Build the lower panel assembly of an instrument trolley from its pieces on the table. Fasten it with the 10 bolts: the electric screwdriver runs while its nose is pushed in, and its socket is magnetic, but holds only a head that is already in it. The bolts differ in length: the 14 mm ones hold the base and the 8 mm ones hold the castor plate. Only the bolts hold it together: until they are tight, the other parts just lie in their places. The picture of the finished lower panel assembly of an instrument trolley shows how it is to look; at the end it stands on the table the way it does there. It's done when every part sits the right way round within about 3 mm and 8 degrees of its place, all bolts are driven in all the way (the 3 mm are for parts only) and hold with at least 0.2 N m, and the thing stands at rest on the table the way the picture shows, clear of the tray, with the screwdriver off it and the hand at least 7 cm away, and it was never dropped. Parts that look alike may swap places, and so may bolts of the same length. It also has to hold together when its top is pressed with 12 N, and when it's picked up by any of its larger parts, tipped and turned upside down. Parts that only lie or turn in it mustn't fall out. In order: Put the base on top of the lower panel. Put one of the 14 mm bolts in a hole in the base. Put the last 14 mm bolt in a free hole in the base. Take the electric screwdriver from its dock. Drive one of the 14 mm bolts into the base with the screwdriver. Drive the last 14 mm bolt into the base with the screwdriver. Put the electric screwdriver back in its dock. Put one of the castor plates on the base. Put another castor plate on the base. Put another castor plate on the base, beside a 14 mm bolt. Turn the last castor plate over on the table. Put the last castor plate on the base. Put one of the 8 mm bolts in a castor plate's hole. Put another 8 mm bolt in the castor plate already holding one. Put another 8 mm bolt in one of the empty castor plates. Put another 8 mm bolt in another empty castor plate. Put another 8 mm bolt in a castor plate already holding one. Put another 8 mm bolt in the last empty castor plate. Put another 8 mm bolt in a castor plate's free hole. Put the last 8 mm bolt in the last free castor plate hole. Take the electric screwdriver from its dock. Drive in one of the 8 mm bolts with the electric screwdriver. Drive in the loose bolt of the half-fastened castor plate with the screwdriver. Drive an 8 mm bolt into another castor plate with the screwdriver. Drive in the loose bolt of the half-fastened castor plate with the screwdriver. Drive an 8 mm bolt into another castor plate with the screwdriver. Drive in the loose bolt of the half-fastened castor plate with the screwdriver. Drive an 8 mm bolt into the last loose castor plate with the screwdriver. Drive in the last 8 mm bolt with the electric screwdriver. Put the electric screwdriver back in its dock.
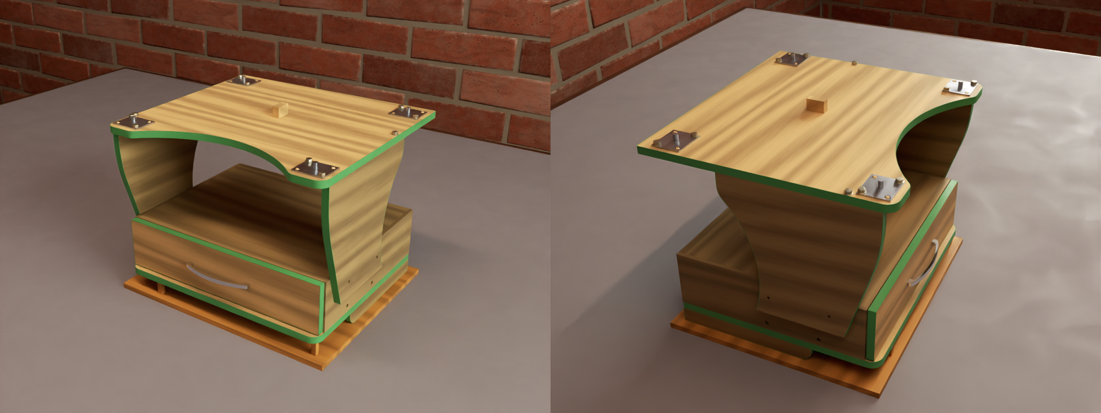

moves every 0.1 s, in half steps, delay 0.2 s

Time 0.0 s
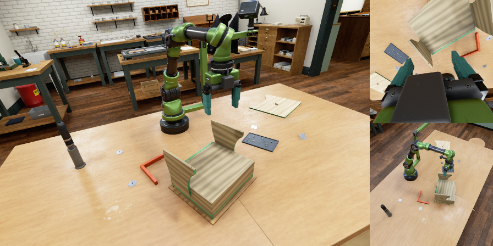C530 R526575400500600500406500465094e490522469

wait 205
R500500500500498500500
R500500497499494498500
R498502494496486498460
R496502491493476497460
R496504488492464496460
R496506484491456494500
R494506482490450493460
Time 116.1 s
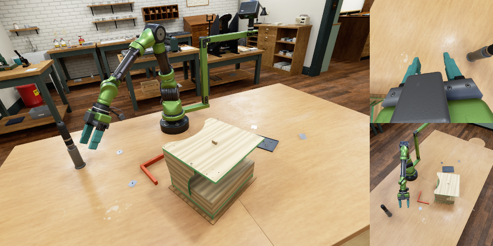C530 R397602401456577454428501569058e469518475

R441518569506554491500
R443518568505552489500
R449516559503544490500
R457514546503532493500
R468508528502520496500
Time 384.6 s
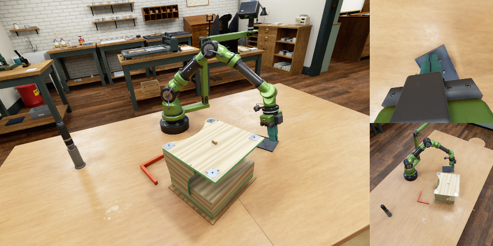C530 R591635433515595474413500451006e526538481

R464442442473546493500e485482523
R465442444471546494500e492488520
R463442445470548497500e497494517
R459442443472548498500e501500509
R456442443470546499500e506504501
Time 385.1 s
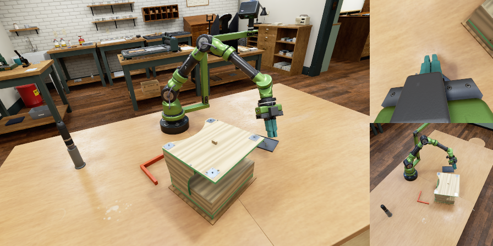C530 R581619417503584446400499492006e523533487

R456442445471546504500e510510493
R458440449470548507500e515516487
R458440452471548508500e520522480
R458440452473546510500e524530475
R455440451473546514500e528538467
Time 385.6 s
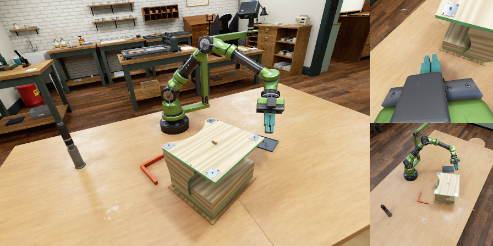C530 R570603403473566430407500536006e526536484

R453442452476546517500
R456444453477546519500
R460448458478542518500
R468460469483534514500
R475474476489526513500
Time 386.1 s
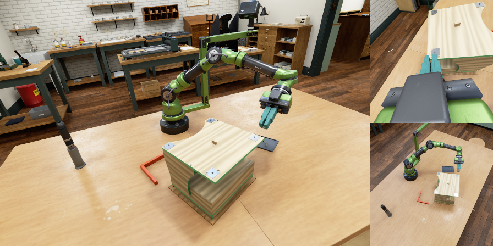C530 R558587390436544437430500571006e535551475

R485490486494516509500
R493502493496508505500
R498504497
R499506498
hold
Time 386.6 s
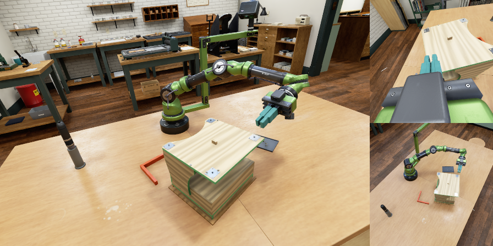C530 R554584387425535444440500580006e539560470

hold
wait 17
R499502498
R499506498
R498508501
R500510500
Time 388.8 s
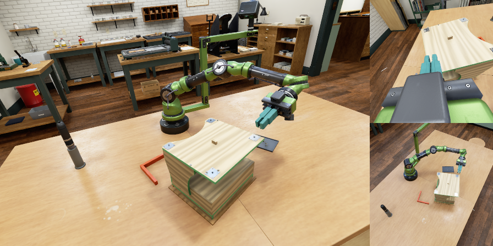C530 R554585386425536444440500580006e539560470

R500512500
R499514498
R500512500
R500514500
R502514499
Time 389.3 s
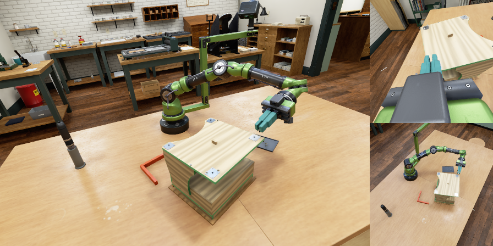C530 R554589386425536444440500580006e539560470

R502512499
R500510500
R500508500
R500504500
hold
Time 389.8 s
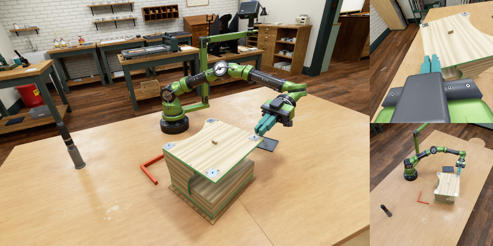C530 R554592386425536444440500580006e540561470

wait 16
R500502500
R500504500500502500500
R500506500
hold
R500502500
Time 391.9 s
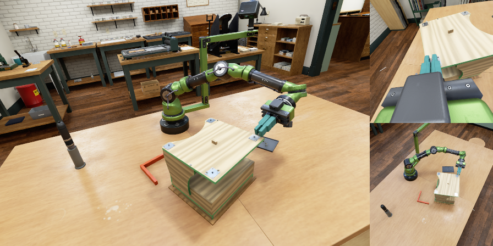C530 R554592386425536445441500581006e540562469

hold
R502502499
R502502499
hold
R502502499
hold
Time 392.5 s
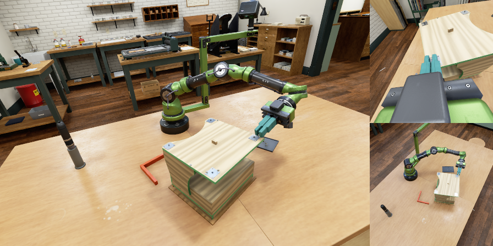C530 R554593386424536445441500581006e540563469

R500504500
hold
R498502501
R497500500
R499500498
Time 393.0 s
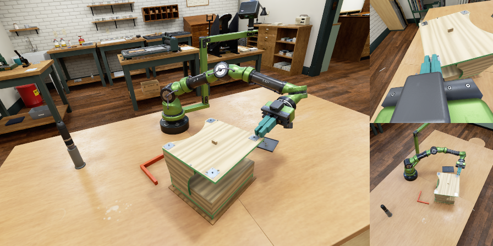C530 R554593386424536445441500581006e540563469

hold
R499502498
hold
R500502500
hold
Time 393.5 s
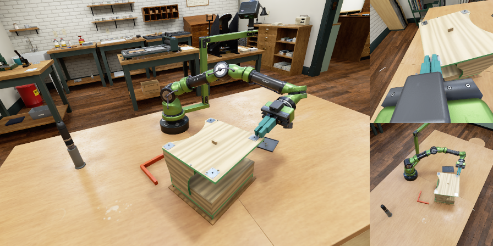C530 R554593386425536445441500581006e540562469

hold
R499502498
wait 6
R499500498500500500514
R499500498500500500506
hold
hold
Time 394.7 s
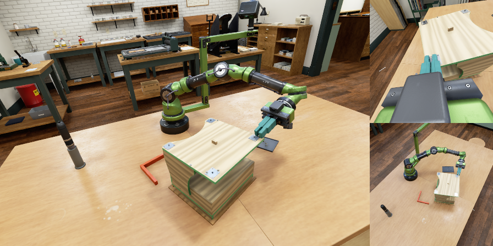C530 R554594386425536445441500581006e540563469

hold
hold
hold
hold
hold
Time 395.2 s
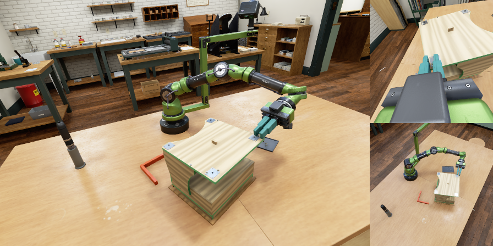C530 R554594386425536445441500581012e540563469

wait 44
R500498500
R500496500
R501490502500498500500
R502484503500494500500
R505480506502486496500
R510482510505474494500
R515488514507462493500
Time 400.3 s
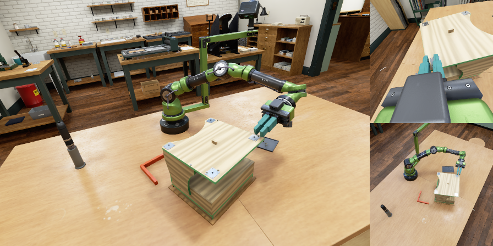C530 R554591386427536443438500579012e538558472

R520496518510452493500e444408538
R522500521511448492500e426408524
R523504525514446492500
R525506529514444495500
R525510529514444495500
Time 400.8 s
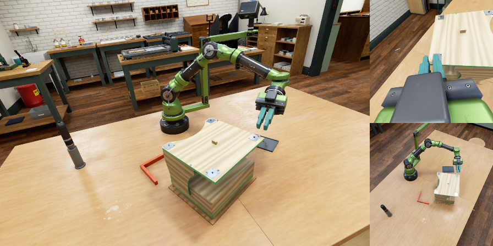C530 R560589392462547421410500543012e523535480

R523512528515444497500
R520512528516446498500
R521512529514446500500
R521514529516444501500
R521516529517444503500
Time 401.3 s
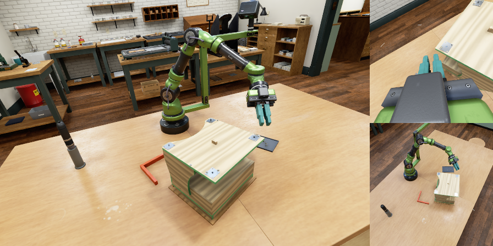C530 R565592399502558418400499498012e505523484

R521518529515444504500
R519520530513446505500
R517520530512448506500
R514520529510450507500
R514520527509452509500
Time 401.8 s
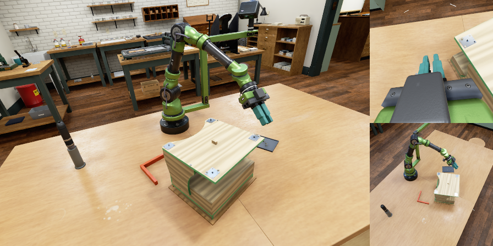C530 R571597407537568437414500448012e494519483

R513518525509454509500
R511520526510452510500
R511522529508450511500
R512522531507446513500
R512520533505444514500
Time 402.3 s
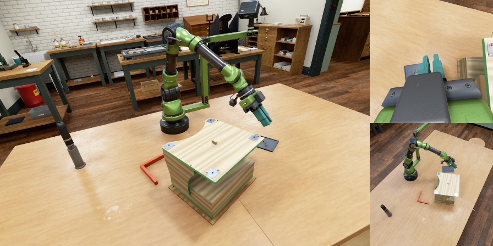C530 R574603415554578468449500414012e485521470

R509520533504444512500
R506522533502444513500
R505522528500444514500
R505522528500444514500
R503524528499444516500
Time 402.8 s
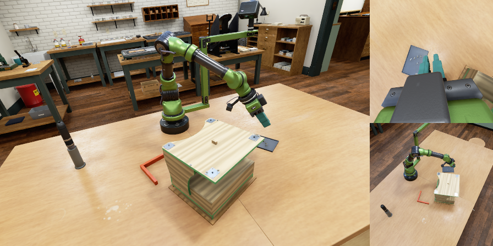C530 R576608423554584496494500400012e481529453

R503526528496444515500
R504526526495444513500
R503524525495444513500
R502524523492444513500
R501524522491446511500
